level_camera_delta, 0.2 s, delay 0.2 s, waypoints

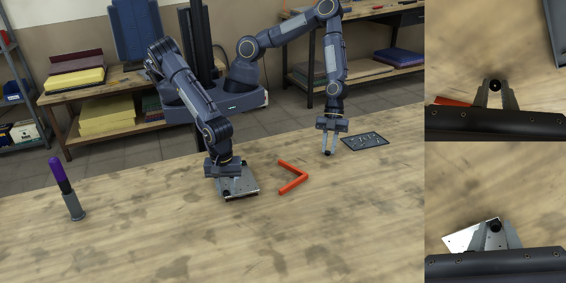R -33 647 793, 1 100 0, -99 1 11, 30. L 356 669 1003, -24 86 -46, 89 0 -45, 20. Base. Camera 688, -6 50 86, 99 12 0

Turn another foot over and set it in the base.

R500500500499500500500 L501503500487500507480 B500500500
